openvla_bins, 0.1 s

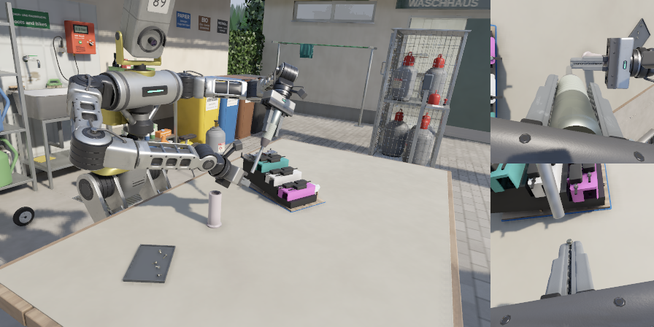R 0 62 1085, 55 38 74, 70 28 -66, 2. L 83 -107 1098, -28 95 -16, -76 -32 -57, 34. Base. Camera 526, 7 -94 -32

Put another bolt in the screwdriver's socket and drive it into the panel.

128 128 128 128 128 128 0 128 128 128 128 128 128 55 128 128 128
